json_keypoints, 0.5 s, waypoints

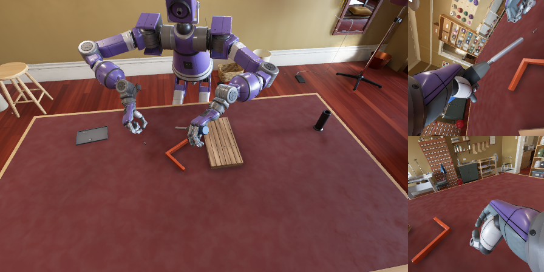R 545 -136 82, 21 65 -73, 95 -32 -2, 1, tips 18 35 106, 18 59 108, 6 43 74, -10 40 66. L 664 147 165, 55 4 -83, -47 84 -27, 0, tips 19 -68 114, 22 -73 125, 5 -41 120, -13 -61 121. Base. Camera 1206 211 789, -68 -6 -73, -11 99 2
{"right": {"points": [520.4, -214.4, 169.2, 535.3, -132.8, 81.8, 555.0, -139.4, 81.4], "thumb": [17.6, 35.3, 106.4], "index": [18.4, 59.1, 107.7], "middle": [6.1, 43.1, 74.3], "ring": [-9.9, 40.4, 65.7]}, "left": {"points": [597.4, 141.7, 265.0, 659.0, 155.0, 162.3, 668.4, 138.3, 167.8], "thumb": [18.7, -67.8, 114.4], "index": [21.5, -73.5, 124.9], "middle": [4.8, -41.2, 120.4], "ring": [-12.6, -61.3, 121.3]}, "base": [0.0, 0.0, 0.000]}

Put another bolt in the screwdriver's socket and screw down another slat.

{"right": {"points": [519.8, -210.1, 169.2, 533.4, -134.1, 76.8, 552.9, -141.9, 75.6], "thumb": [17.6, 34.3, 106.4], "index": [18.4, 60.0, 107.6], "middle": [6.3, 43.4, 74.2], "ring": [-9.9, 40.4, 65.8]}, "left": {"points": [607.6, 171.9, 273.0, 668.4, 181.5, 169.6, 677.1, 164.3, 175.0], "thumb": [20.8, -88.1, 99.2], "index": [20.7, -63.4, 123.9], "middle": [5.0, -36.5, 118.3], "ring": [-12.4, -61.5, 121.3]}, "base": [-0.1, 0.3, 0.000]}
